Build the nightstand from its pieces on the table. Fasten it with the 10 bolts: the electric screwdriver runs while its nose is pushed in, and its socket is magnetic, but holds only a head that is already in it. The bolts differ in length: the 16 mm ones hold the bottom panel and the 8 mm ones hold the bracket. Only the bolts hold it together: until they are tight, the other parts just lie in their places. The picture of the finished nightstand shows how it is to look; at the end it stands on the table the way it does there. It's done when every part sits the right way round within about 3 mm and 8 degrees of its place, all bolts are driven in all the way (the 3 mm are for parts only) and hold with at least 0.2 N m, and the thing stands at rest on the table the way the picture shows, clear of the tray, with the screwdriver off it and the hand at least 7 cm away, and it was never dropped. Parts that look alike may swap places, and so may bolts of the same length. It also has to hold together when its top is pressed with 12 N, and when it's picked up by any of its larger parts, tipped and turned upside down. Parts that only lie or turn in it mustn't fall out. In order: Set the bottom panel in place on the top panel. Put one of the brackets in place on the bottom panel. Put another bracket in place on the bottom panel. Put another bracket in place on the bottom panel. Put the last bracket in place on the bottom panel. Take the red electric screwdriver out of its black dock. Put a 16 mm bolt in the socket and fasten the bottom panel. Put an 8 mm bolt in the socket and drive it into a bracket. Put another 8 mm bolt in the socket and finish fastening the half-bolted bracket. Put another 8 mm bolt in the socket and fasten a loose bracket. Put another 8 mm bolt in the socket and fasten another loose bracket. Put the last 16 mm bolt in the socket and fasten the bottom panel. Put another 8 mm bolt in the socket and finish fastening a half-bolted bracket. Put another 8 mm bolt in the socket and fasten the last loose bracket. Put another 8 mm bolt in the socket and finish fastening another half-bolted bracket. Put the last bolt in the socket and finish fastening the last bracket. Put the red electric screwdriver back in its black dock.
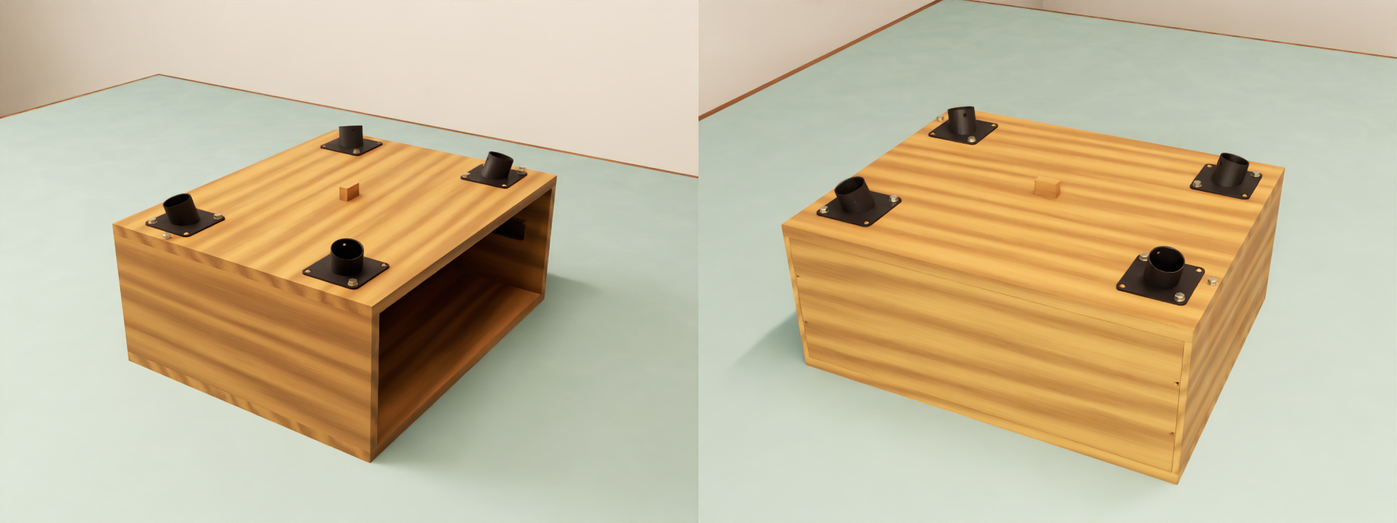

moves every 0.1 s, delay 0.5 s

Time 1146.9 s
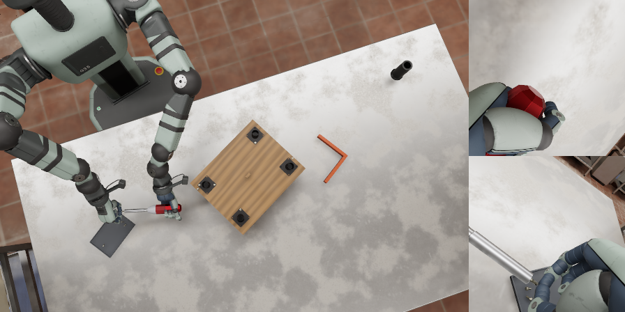C581 R406824252521598508499508400000t515535590i516543591m505537555r492535550e363719300 L452822241514492401495400507000t530445585i516471560m505472560r493475556e467770347

R496494501t499496500i499504501m500500505r500499505 L504492503500501499500
R495493501i499505501m500500503 L505484504499501497500
R496493501m500500502r500500503 L506472505499502495500
R497495501m500500502 L506462506498503492500m500490489
L507452507497503490500i502491486
R500498501m500500502 L506449508498503489500
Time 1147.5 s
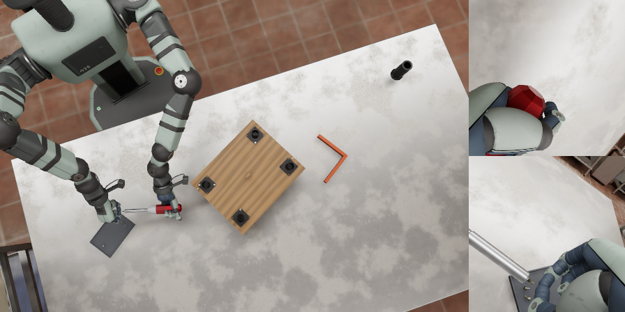C581 R405823252521598508499508400000t515535590i516544591m505537558r492534551e363719301 L453822241514492401495400507000t530445586i516471560m505472560r493475556e468770347

R505498504500498500500 L506447508498504489500
R511496509498495500500 L505447508497504489500
R521494515496491499500 L506448508497503489500
R531492521495487499500 L507448509497503489500
